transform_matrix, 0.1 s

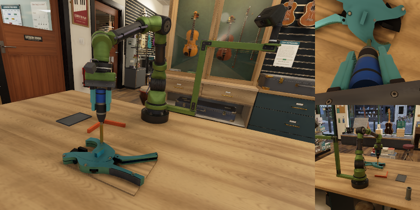R 422 -48 184, 13 8 -99, 50 -87 0, 37. Camera 854 318 388, -89 -32 -31, -37 93 9
matrix: 0.855 0.502 0.129 0.422 0.496 -0.865 0.079 -0.048 0.151 -0.003 -0.989 0.184; gripper: 0.037

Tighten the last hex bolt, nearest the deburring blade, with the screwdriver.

matrix: 0.856 0.502 0.127 0.421 0.496 -0.865 0.079 -0.048 0.150 -0.005 -0.989 0.181; gripper: 0.001
